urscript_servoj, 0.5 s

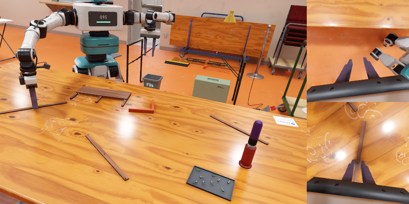R joints 82 40 -104 28 -76 76 -104, 576 -514 16, 0 0 -100, 100 1 0, 26. L joints 97 61 -87 122 -82 96 22, 374 251 178, 0 0 -100, -64 -77 0, 44. Torso joints 317. Base. Camera 1730 -525 570, -76 47 -44, 50 86 7
servoj([1.4345, 0.7014, -1.8160, 0.4834, -1.3214, 1.3267, -1.8186]) # right
rq_move(204) # right
servoj([1.6996, 1.0717, -1.5244, 2.1380, -1.4319, 1.6729, 0.3802]) # left
rq_move(167) # left
set_torso([0.317])
set_base([0.000, 0.000, 0.0000])

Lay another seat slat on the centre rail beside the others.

servoj([1.4368, 0.7029, -1.8165, 0.4864, -1.3222, 1.3281, -1.8170]) # right
rq_move(255) # right
set_base([0.000, 0.000, 0.0003])
